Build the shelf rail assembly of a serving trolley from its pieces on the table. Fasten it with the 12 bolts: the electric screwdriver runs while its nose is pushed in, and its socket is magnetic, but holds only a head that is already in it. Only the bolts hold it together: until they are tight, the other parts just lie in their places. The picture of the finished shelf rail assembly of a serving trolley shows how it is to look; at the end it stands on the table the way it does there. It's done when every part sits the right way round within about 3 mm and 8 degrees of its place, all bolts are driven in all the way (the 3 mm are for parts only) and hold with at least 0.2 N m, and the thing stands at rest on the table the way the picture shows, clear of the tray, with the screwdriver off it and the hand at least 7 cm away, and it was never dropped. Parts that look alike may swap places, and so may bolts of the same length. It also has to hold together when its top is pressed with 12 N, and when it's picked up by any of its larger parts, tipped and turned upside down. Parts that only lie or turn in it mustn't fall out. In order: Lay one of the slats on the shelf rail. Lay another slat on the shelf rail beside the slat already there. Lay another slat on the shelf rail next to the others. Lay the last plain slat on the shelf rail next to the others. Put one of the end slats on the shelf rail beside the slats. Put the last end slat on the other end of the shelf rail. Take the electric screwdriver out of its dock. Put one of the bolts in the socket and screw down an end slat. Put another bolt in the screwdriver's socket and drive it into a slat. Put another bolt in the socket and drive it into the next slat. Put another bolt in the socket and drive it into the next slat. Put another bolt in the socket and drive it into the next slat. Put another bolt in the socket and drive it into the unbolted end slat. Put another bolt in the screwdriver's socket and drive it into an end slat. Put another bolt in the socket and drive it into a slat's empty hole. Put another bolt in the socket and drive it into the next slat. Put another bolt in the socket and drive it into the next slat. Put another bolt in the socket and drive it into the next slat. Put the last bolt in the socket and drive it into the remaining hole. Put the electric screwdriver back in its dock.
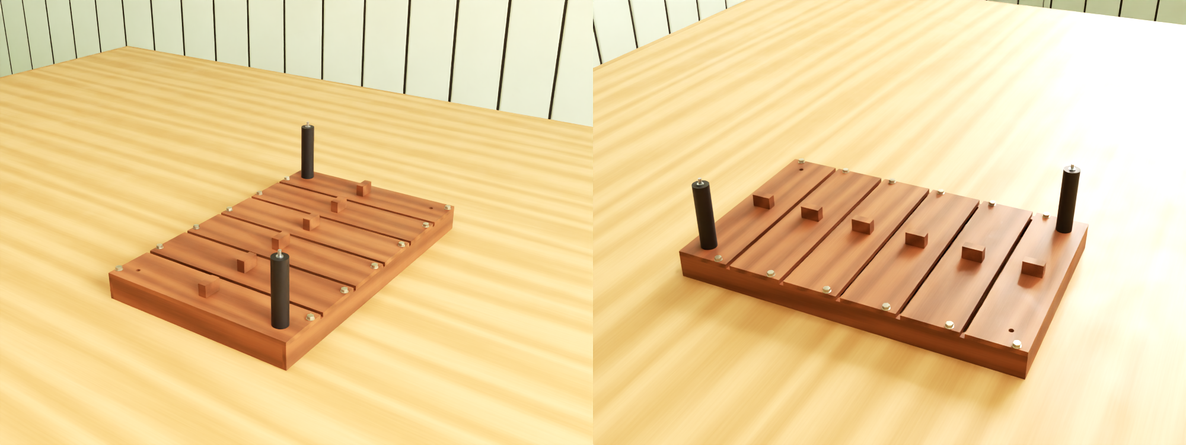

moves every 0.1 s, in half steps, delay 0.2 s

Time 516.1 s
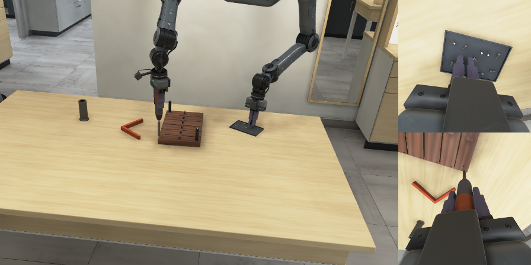C528 R467673629500600501540501409034e475566691 L579713672489598481414500551008e647621735

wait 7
R500502500
R500496500
R500496498
R498496498
hold
R500498498
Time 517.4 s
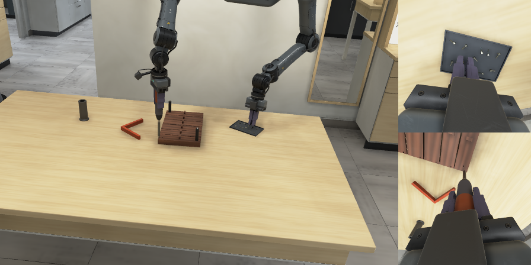C528 R467673629500600501540501409034e475565692 L579713672489598481414500551008e647621735

R500502498
R500504500
R500504500
hold
hold
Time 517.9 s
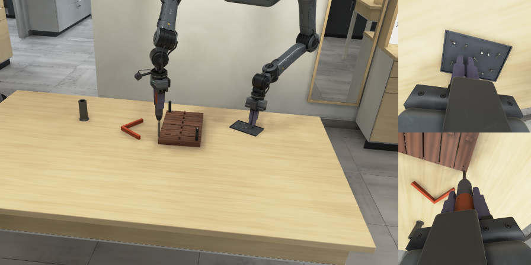C528 R467674628500600501540500409034e475566692 L579713672489598481414500551008e648621735

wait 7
R500500500
R500502500
R500504500
hold
R502502498
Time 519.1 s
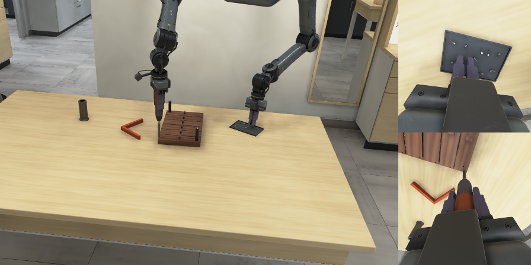C528 R467675628500600501540500409034e476567691 L579713672489598481414500551008e647621735

R502502496
R504502498
hold
R502500504
R501502506
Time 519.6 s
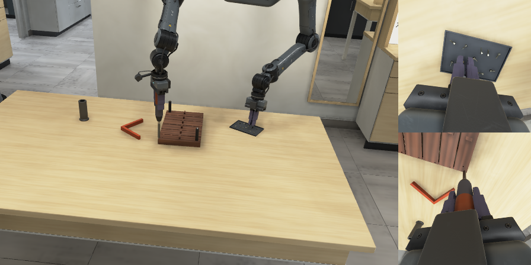C528 R467675628500600501540501409034e477567691 L579713672489598481414500551008e647621735

R498500504
R496500502
R496502500
R498502498
hold
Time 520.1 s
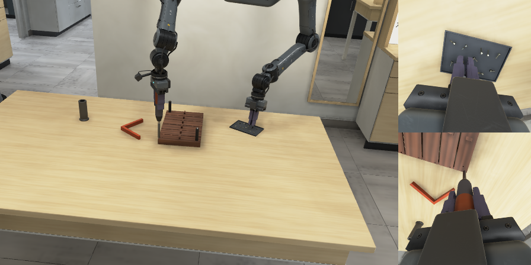C528 R467675628500600500540500409034e475566692 L579713672489598481414500551008e647621735

R500502498
R502502498
R504502498
R502502500
R500500502
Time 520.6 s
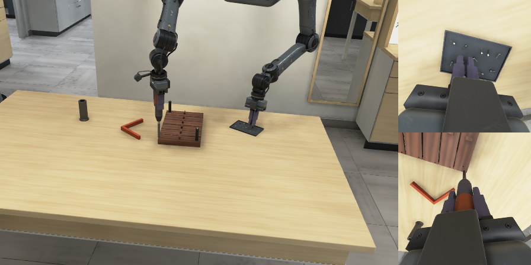C528 R467675628501600501540501409034e477567691 L579713672489598481414500551008e647621735

R498500504
R499502506
R499502506
R499502506
hold
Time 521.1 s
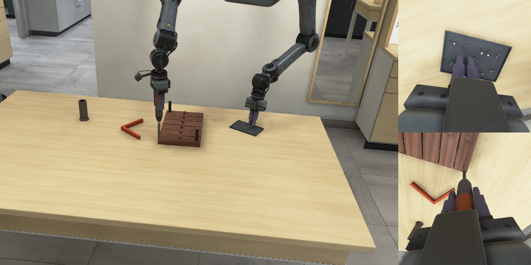C528 R467675628500600500540500409034e475567692 L579713672489598481414500551008e647621735

hold
hold
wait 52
L500504502
R498504502 L500508502500502500500
R500506502 L498514500
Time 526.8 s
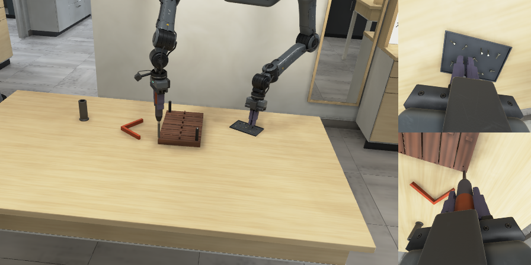C528 R467675629501600500540499409034e474566692 L579713672489598481414500551008e647621735

R500508500 L500518500500504500500
R500508500 L500518500
R500508500 L502518500500504500500
L500514500
R500506500 L500506502
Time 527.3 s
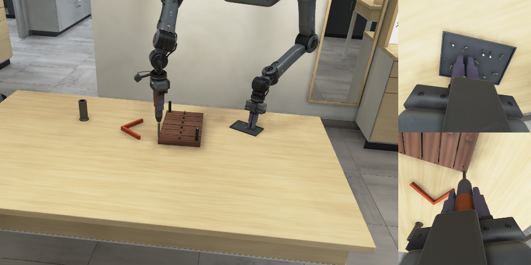C528 R467676628501600501540500409034e477568692 L579717672489598482416500554008e646622734

hold
R502508502 L502502502
hold
hold
L500500500500500500492
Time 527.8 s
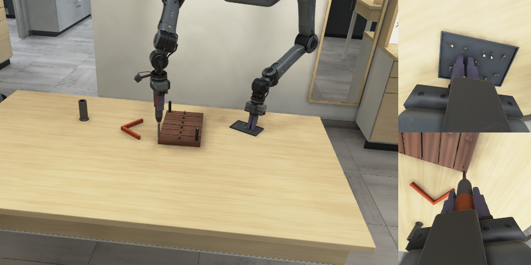C528 R467676628500600501540501409034e478568691 L579719672488598482416500555008e646622733

hold
hold
hold
hold
R500506502
